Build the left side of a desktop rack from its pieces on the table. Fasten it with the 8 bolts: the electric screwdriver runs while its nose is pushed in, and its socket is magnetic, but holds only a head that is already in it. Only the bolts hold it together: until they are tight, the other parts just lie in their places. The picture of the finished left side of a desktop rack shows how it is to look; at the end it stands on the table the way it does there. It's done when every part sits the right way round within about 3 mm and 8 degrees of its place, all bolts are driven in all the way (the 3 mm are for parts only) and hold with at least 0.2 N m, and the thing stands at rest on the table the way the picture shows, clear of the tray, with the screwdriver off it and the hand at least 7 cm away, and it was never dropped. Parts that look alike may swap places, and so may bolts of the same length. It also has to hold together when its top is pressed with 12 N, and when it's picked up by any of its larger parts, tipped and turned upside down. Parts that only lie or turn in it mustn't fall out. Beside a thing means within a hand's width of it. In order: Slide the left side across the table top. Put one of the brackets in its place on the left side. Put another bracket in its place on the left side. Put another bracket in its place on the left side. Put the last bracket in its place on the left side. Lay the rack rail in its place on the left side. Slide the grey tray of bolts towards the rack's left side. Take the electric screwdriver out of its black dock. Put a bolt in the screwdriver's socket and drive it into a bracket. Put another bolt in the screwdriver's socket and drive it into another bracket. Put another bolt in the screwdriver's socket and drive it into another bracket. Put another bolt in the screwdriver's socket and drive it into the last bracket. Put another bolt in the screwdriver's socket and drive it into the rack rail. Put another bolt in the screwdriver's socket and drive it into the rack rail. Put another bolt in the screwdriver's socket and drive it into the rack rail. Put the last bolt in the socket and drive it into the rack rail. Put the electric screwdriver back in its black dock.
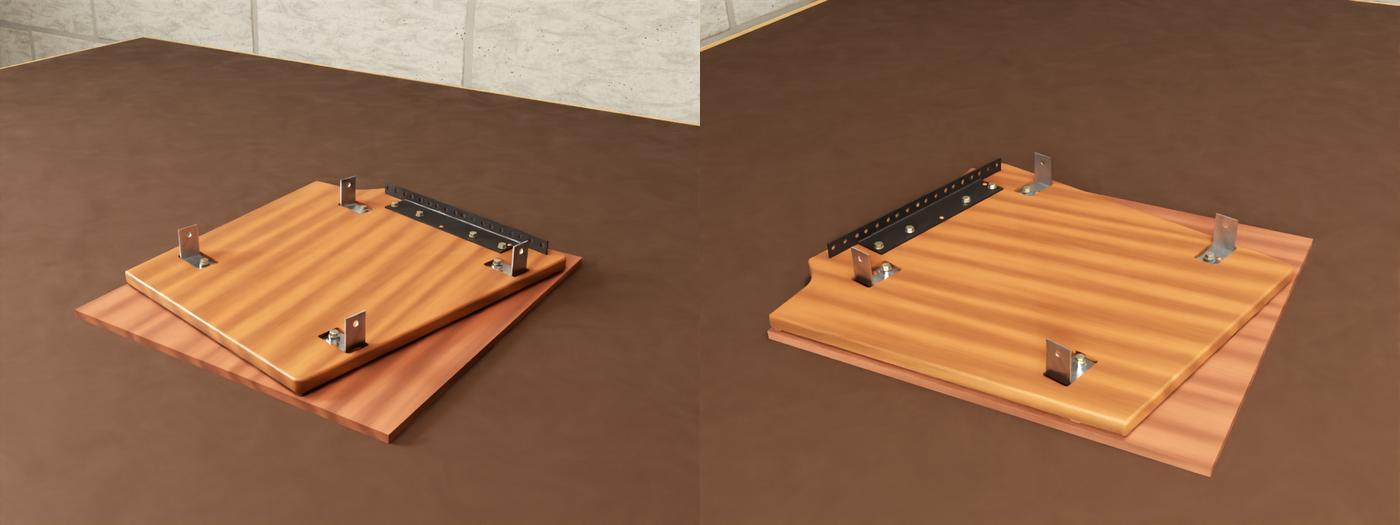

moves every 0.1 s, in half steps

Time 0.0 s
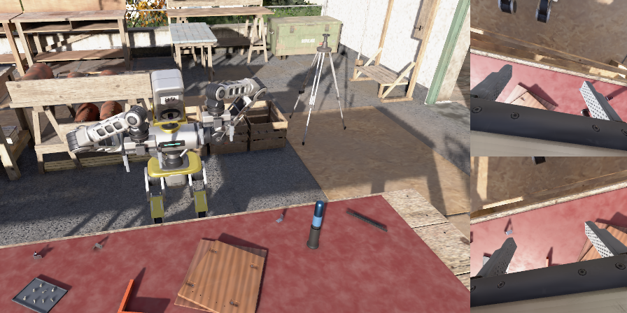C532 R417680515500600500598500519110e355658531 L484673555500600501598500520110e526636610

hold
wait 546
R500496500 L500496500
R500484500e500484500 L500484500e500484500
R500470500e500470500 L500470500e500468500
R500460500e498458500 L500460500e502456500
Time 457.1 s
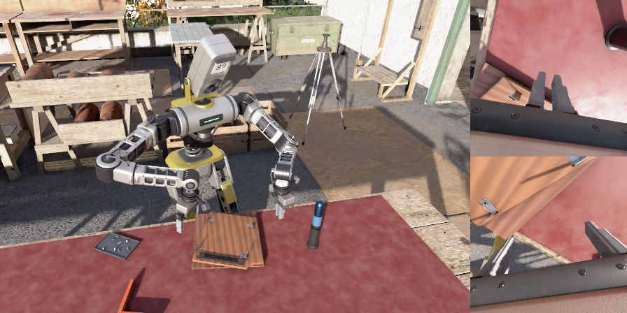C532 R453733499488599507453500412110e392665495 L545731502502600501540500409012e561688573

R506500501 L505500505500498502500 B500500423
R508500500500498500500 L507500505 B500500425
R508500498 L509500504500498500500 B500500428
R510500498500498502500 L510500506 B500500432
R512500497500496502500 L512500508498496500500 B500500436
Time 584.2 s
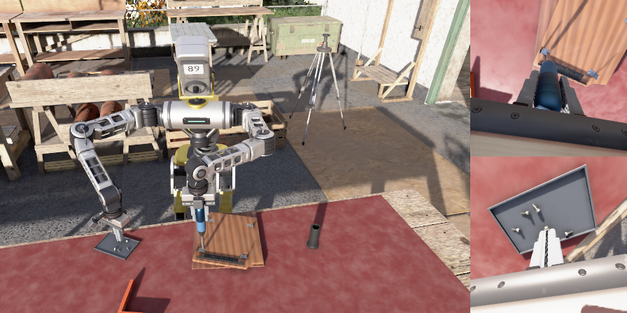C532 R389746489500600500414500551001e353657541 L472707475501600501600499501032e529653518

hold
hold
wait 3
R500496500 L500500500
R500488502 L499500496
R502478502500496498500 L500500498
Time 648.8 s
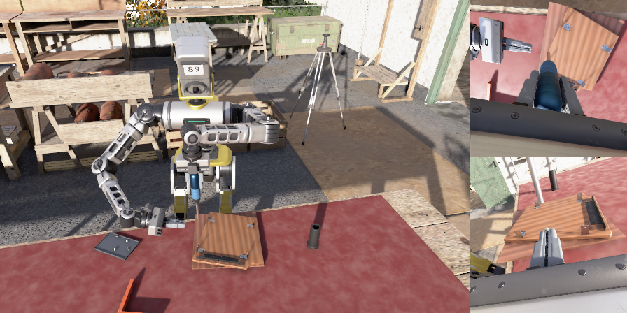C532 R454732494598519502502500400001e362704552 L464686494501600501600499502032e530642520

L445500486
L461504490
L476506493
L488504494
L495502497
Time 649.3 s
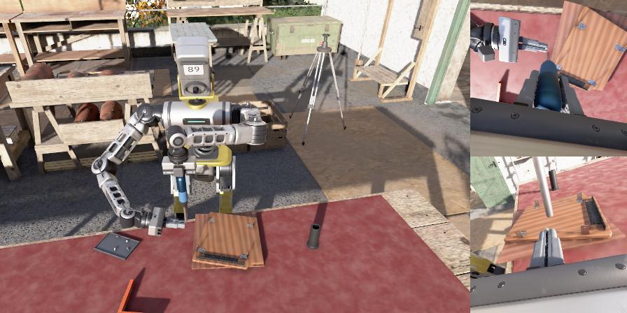C532 R454732494598519502502500400001e362704552 L455687491501600501600499502032e520642519

hold
hold
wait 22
L498498502
L495502505
L494506510500498500500
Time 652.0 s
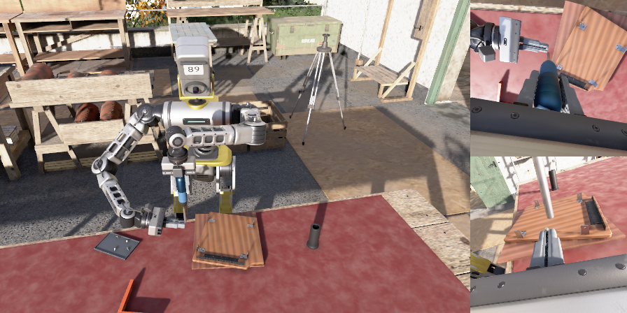C532 R454732494598519502502500400001e362704552 L454687491501600501600499502032e520643519

L492508512
L494510510500498500500
L495510505
L498508502
L500504500
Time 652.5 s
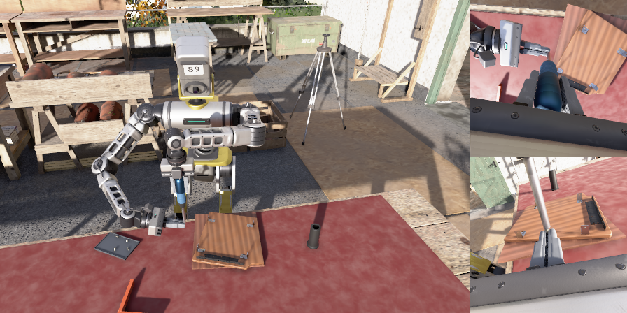C532 R454732494598519502502500400001e362704552 L453690494501600501600499503032e519644518

L502500498
R500498500 L502500500
hold
L501498504
L499498504
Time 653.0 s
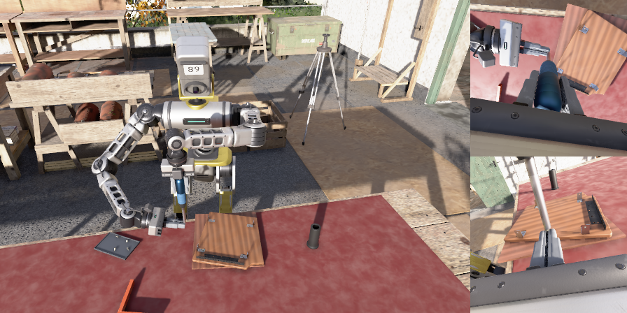C532 R454732494598519502502500400001e362704552 L453690494501600500600499503032e520644518

L497500503
L496500501
L498500498
L500500498
L501498496
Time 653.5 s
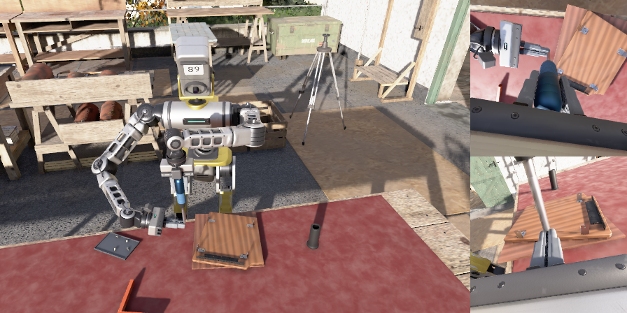C532 R454732494598519502502500400001e362704552 L453690494501600501600499503032e519644518

L503498497e504492501
hold
L504498501
L503500503
L501500504498504498500
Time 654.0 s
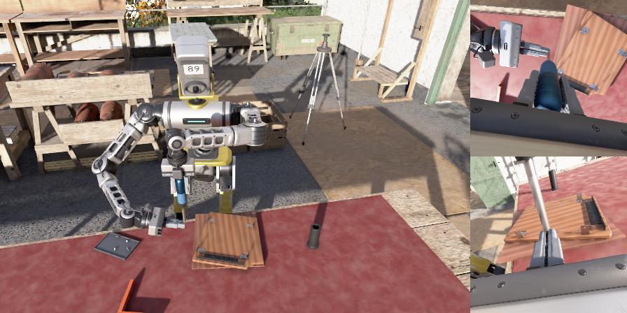C532 R454732494598519502502500400001e362704552 L453690494500600501600500503032e520643519

L500500502500514498500
L500500498500528498500
L500500498500544498500
L500500498500556500500
L500500500500564500500
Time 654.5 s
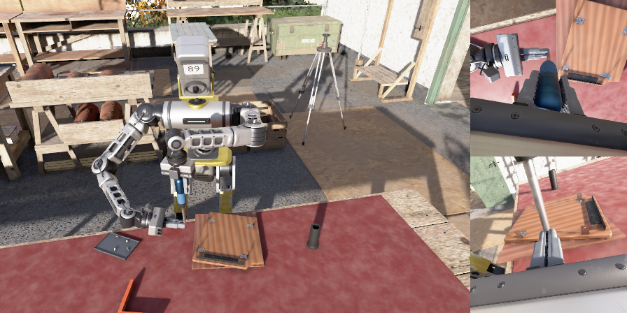C532 R454732494598519502502500400001e362704552 L453690494501600501596499472032e520644518

L500500500498568500500
L500500500498568500500
L500500500500564500500
L500498500500548500500
L500498500500528500500
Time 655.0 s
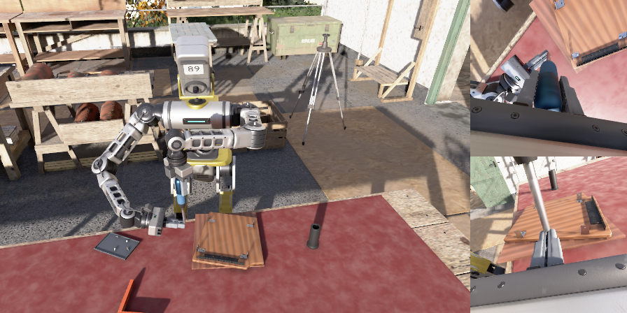C532 R454732494598519502502500400001e362704552 L453691494501600501565500424032e520646518

L500498500500500500500
L500498500498476500500
L500498502498464500500
L500498502500460500500
L498500502500460500500
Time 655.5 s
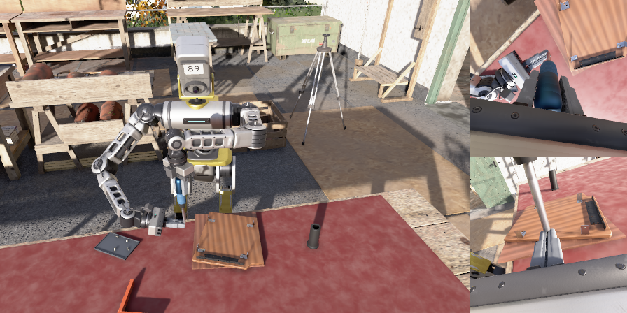C532 R454732494598519502502500400001e362704552 L453691494501600500578500438032e520646518

L496500501500460500500
L496498499500458500500
L498498498500460500500
L502500498500466500500
L502500500500474502500
